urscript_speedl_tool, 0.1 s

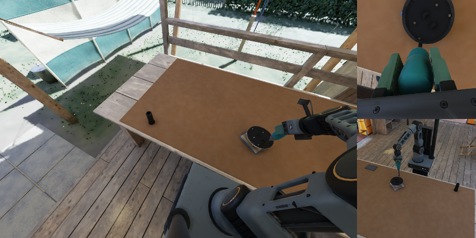R 472 475 261, -2 94 35, 100 1 1, 37. Base. Head 25 56. Camera 736, 0 83 56, 100 0 0

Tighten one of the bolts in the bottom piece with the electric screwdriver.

speedl(in_tool([0.026, 0.031, 0.030, 0.21, 0.00, 0.08]), a=5)
rq_move(180)
set_base([0.000, 0.000, 0.00])
set_head([0.00, 0.00])
